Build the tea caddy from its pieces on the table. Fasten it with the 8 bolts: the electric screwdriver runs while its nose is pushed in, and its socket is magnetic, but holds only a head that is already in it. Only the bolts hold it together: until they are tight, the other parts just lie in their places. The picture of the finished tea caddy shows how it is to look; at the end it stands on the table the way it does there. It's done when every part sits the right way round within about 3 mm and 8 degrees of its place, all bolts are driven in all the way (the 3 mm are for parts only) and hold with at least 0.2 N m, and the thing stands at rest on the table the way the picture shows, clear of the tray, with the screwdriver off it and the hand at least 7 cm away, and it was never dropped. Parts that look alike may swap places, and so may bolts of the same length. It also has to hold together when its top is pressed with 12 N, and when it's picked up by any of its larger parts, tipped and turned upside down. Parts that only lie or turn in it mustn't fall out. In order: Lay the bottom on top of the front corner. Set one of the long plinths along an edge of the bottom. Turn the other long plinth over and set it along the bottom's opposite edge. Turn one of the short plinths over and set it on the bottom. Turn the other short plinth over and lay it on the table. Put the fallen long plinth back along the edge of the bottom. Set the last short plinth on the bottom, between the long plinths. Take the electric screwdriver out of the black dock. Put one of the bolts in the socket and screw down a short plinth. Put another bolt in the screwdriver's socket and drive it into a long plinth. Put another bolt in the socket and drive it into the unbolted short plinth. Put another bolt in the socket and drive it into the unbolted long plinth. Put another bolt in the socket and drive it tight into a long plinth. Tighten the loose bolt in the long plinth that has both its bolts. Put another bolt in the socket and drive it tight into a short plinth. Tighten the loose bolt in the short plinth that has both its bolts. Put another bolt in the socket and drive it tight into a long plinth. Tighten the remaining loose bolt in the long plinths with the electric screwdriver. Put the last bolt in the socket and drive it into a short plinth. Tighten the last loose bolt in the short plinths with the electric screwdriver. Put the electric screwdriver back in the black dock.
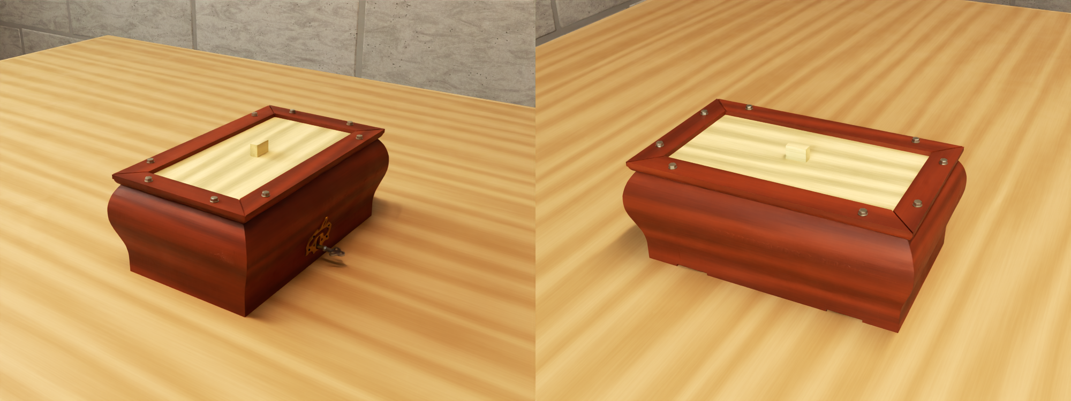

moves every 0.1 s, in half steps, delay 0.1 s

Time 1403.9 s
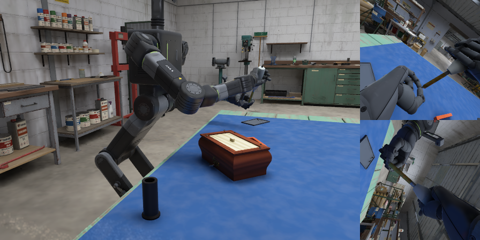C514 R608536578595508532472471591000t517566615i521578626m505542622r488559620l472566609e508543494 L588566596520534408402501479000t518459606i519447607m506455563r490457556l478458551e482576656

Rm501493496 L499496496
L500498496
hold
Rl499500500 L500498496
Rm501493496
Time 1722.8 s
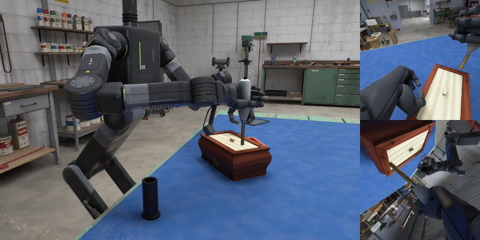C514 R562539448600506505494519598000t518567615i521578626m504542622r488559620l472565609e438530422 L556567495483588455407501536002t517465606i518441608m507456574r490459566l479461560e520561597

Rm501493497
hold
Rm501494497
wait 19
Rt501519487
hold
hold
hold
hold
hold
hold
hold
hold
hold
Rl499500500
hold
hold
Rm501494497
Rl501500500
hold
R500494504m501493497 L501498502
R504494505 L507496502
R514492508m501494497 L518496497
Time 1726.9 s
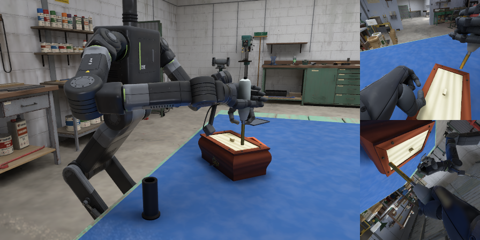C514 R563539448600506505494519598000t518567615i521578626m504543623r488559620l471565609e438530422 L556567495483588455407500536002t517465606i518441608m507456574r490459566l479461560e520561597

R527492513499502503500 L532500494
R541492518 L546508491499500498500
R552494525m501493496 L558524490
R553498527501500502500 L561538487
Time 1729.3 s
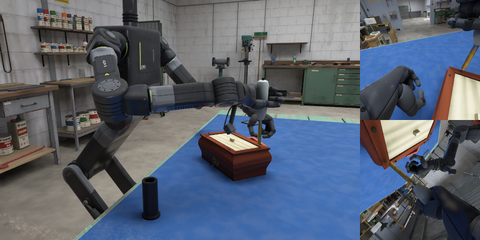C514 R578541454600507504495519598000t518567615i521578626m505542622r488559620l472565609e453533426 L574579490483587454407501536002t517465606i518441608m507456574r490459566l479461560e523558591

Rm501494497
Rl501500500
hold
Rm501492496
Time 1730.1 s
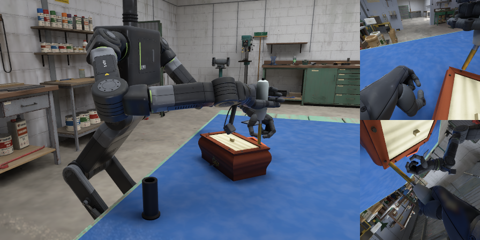C514 R578541454600507504495519598000t518567615i521578626m505542622r488559620l472565609e453533426 L574579490483587454407501536002t517465606i518441608m507456574r490459566l479461560e523558591

hold
Rm502492495
hold
hold
Rm501494497
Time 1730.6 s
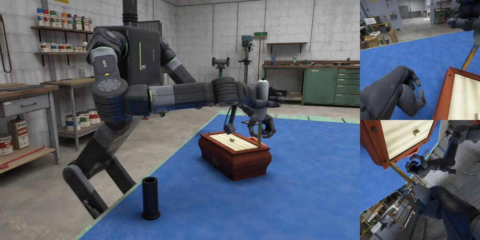C514 R578541454600507504495519598000t518567615i521578626m505542621r488559620l472565609e453533426 L574579490483587454407501536002t517465606i518441608m507456574r490459566l479461560e523558591

hold
Rm501494498
Rm501495498
Rm501494497
Rm501492495
Rm502491495
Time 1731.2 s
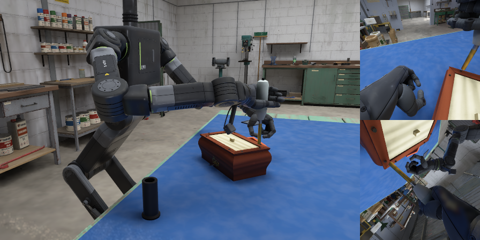C514 R578541454600507504495519598000t518567615i521578626m504542622r488559620l472565609e453533426 L574579490483587454407501536002t517465606i518441608m507456574r490459566l479461560e523558591

Rm501493497
Rm501495498
Rm501494497
Rt501518488m501493496
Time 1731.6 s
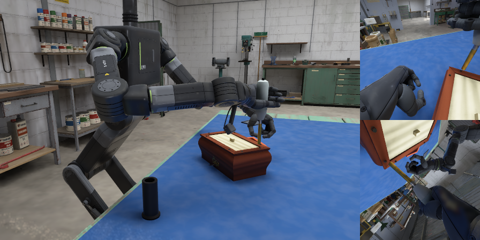C514 R578541454600507504495519598000t518567615i521578626m504542623r488559620l472565609e453533426 L574579490483587454407501536002t517465606i518441608m507456574r490459566l479461560e523558591

Rm502492495
hold
Rm501494497
hold
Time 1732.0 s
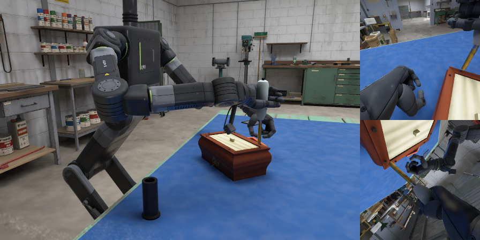C514 R578541454600507504495519598000t518567615i521578626m504542622r488559620l472565609e453533426 L574579490483587454407501536002t517465606i518441608m507456574r490459566l479461560e523558591

Rm501494497
R499496503m501493496
R503498501
R504500499m501494497
R502504499t501519487m500495498
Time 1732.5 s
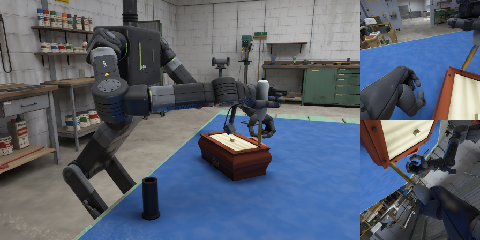C514 R578541454600507504495519598000t518567615i521578626m505542622r488559620l472565609e454533426 L574579490483587454407501536002t517465606i518441608m507456574r490459566l479461560e523558591

R501506502
R500504504
R499500503m500494497
Rm499495498
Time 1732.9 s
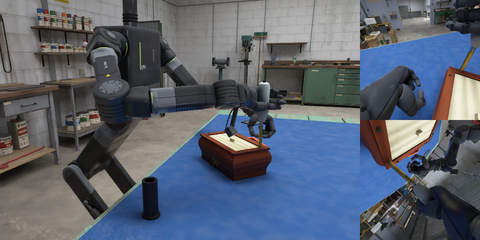C514 R579542454600507504495519598000t519567615i521578626m506543623r488559620l472565609e454534427 L574579490483587454407501536002t517465606i518441608m507456574r490459566l479461560e523558591

R499498503t500518488m500491495
Rm502489493
R500498504
R498498505m501494497
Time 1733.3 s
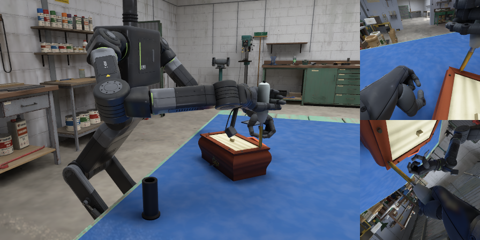C514 R579543454600507504495519598000t518567615i521578626m505542621r488559620l472565609e454534427 L574579490483587454407501536002t517465606i518441608m507456574r490459566l479461560e523558591

hold
R494498502
Rm501492496
R496498500
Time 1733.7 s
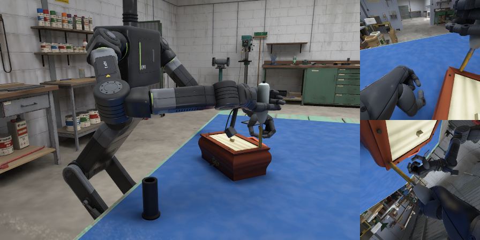C514 R578543454600507504495519598000t518566615i521578626m504542622r488559620l472565609e454534427 L574579490483587454407501536002t517465606i518441608m507456574r490459566l479461560e523558591

R498498501m501493496
R500498500m500494497
R503498501
Rt501519487m500495497
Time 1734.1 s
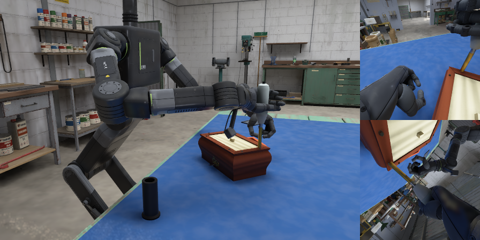C514 R578543454600507504495519598000t518566615i521578626m505543622r488559620l472565609e454534427 L574579490483587454407501536002t517465606i518441608m507456574r490459566l479461560e523558591

R501498504m500495498
R500498506
Rm501491495
Rt501518488m502489493
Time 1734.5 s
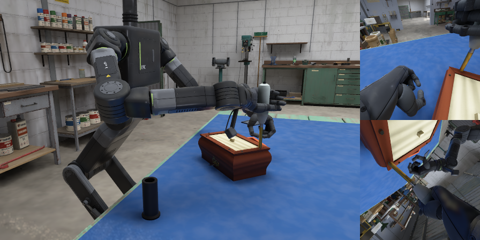C514 R579544454600507504495519598000t518567615i521578626m504543623r488559620l472565609e454534427 L574579490483587454407501536002t517465606i518441608m507456574r490459566l479461560e523558591

R496496501
Rm501494497
Ri500494500
hold
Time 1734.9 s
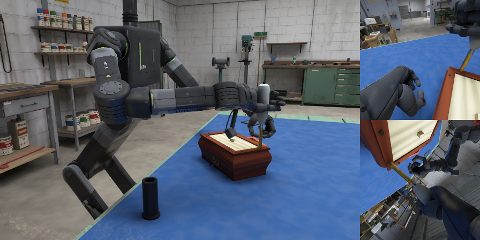C514 R579544454600507504495519598000t518567615i521578626m505542621r488559620l472565609e454534427 L574579490483587454407501536002t517465606i518441608m507456574r490459566l479461560e523558591

Ri500495500
hold
hold
hold
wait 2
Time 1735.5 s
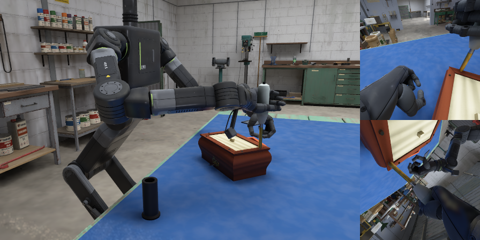C514 R579544454600507504495519598000t518567615i521578626m504542622r488559620l472565609e454534427 L574579490483587454407501536002t517465606i518441608m507456574r490459566l479461560e523558591

hold
hold
hold
hold
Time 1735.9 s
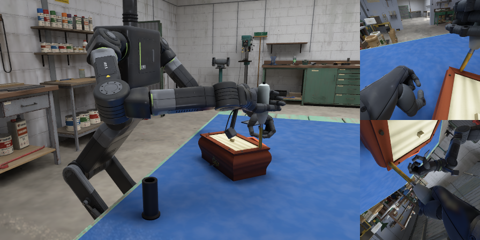C514 R579544454600507504495519598000t518567615i521578626m504542622r488559620l472565609e454534427 L574579490483587454407501536002t517465606i518441608m507456574r490459566l479461560e523558591

hold
hold
hold
hold
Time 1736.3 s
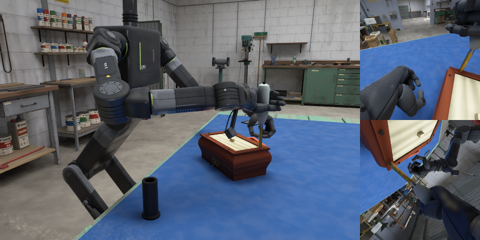C514 R579544454600507504495519598000t518567615i521578626m504542622r488559620l472565609e454534427 L574579490483587454407501536002t517465606i518441608m507456574r490459566l479461560e523558591

hold
hold
hold
Rl499500500
hold
hold
Rm501494497
Rl501500500
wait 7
R499498503
R499500503
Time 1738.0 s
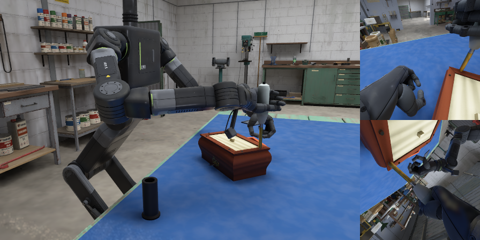C514 R579544454600507504495519598000t518567615i521578626m504542622r488559620l471565609e454534427 L574579490483587454407501536002t517465606i518441608m507456574r490459566l479461560e523558591

R499504503
R499506503t502519487
R501506502
hold
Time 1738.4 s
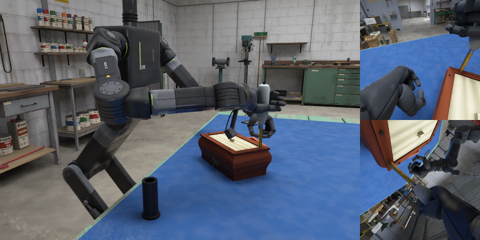C514 R579544454600507504495519598000t518567615i521578626m504542622r488559620l471565609e454535427 L574579490483587454407501536002t517465606i518441608m507456574r490459566l479461560e523558591

hold
R500502504
R498502505
R496502506
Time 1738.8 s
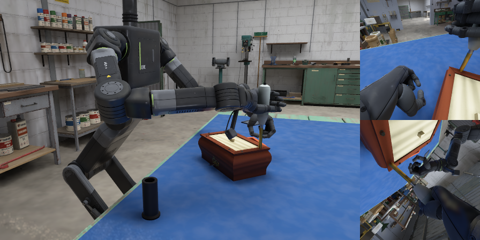C514 R579544454600508504495519598000t518567615i521578626m504542622r488559620l471565609e455535427 L574579490483587454407501536002t517465606i518441608m507456574r490459566l479461560e523558591

R495502504
hold
R496504501
hold
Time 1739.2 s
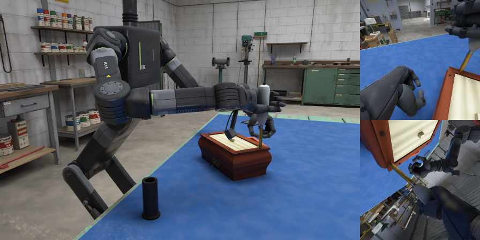C514 R579544454600508504495519598000t518567615i521578626m504542622r488559620l471565609e454535427 L574579490483587454407501536002t517465606i518441608m507456574r490459566l479461560e523558591

R498504501
hold
R499504503
Rt501518488
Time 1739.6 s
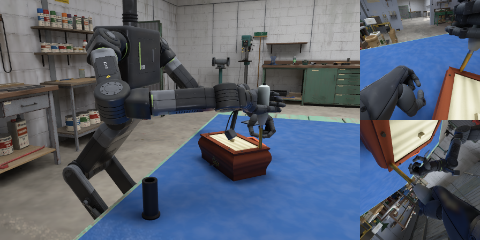C514 R579545454600508504495519598000t518567615i521578626m504542622r488559620l471565609e454535427 L574579490483587454407501536002t517465606i518441608m507456574r490459566l479461560e523558591

hold
R499504503
hold
hold
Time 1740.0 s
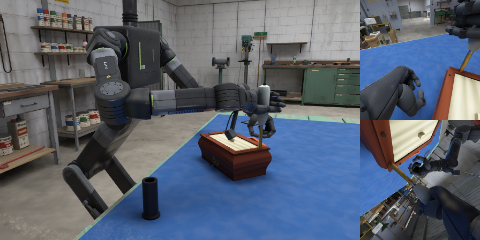C514 R579545453600508504495519598000t518567615i521578626m504542622r488559620l471565609e454535427 L574579490483587454407501536002t517465606i518441608m507456574r490459566l479461560e523558591

hold
R500504504
hold
R497504503
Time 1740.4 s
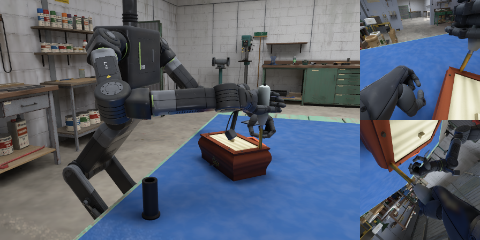C514 R579545454600508504495519598000t518567615i521578626m504542622r488559620l471565609e455535428 L574579490483587454407501536002t517465606i518441608m507456574r490459566l479461560e523558591

hold
hold
R497504503
hold
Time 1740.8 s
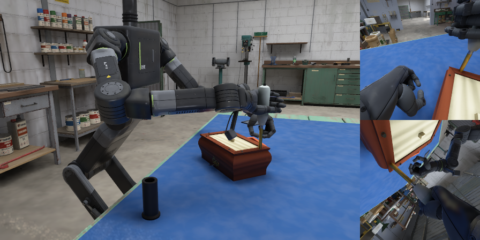C514 R579545454600508504495519598000t518567615i521578626m504542622r488559620l471565609e454535427 L574579490483587454407501536002t517465606i518441608m507456574r490459566l479461560e523558591

hold
Rt502519487
hold
hold
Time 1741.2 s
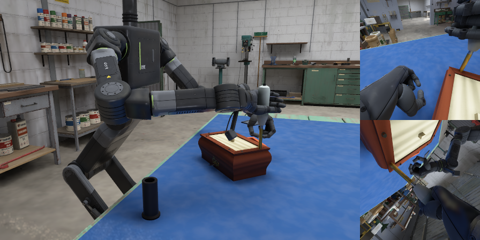C514 R579545454600508504495519598000t518567615i521578626m504542622r488559620l471565609e454535428 L574579490483587454407501536002t517465606i518441608m507456574r490459566l479461560e523558591

hold
hold
hold
hold
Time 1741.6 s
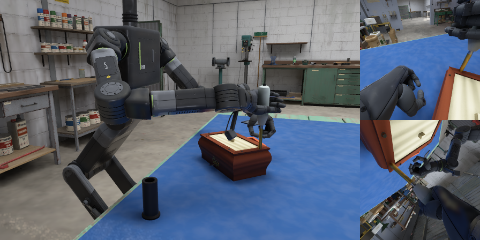C514 R579545454600508504495519598000t518567615i521578626m504542622r488559620l471565609e454535427 L574579490483587454407501536002t517465606i518441608m507456574r490459566l479461560e523558591

hold
Rl501499500
hold
hold
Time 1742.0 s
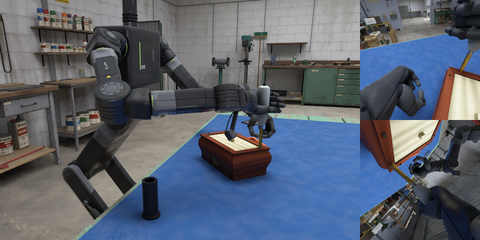C514 R579545454600508504495519598000t518567615i521578626m504542622r488559620l472565609e454535427 L574579490483587454407501536002t517465606i518441608m507456574r490459566l479461560e523558591

hold
hold
hold
hold
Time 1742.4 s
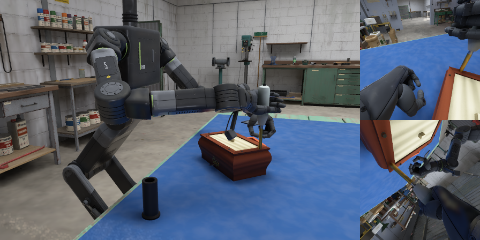C514 R579545454600508504495519598000t518567615i521578626m504542622r488559620l472565609e454535427 L574579490483587454407501536002t517465606i518441608m507456574r490459566l479461560e523558591

hold
hold
hold
hold
hold
Rt502518488
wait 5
Rl499500500
hold
hold
hold
Rl501500500
hold
hold
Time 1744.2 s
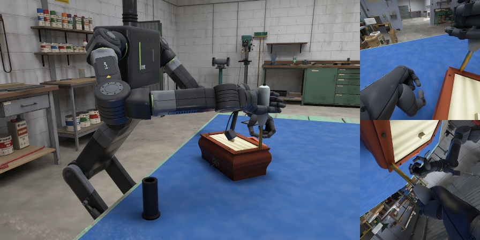C514 R579545454600508504495519598000t518567615i521578626m504542622r488559620l471565609e454535427 L574579490483587454407501536002t517465606i518441608m507456574r490459566l479461560e523558591

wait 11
R497500503
R496498501
R496494501
R494488502
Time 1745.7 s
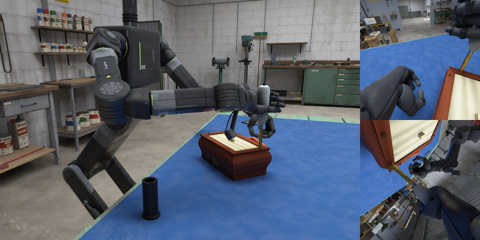C514 R579545454600508504495519598000t518567615i521578626m504542622r488559620l471565609e454535427 L574579490483587454407501536002t517465606i518441608m507456574r490459566l479461560e523558591

R496482501
R499474503
R499470503
R498476505
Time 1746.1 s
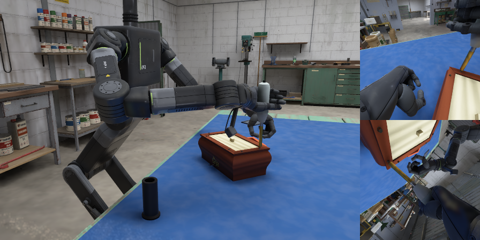C514 R578541453600507504495519598000t518567615i521578626m504542622r488559620l472565609e454533426 L574579490483587454407501536002t517465606i518441608m507456574r490459566l479461560e523558591

R500480504
R500486504
R500492504
hold
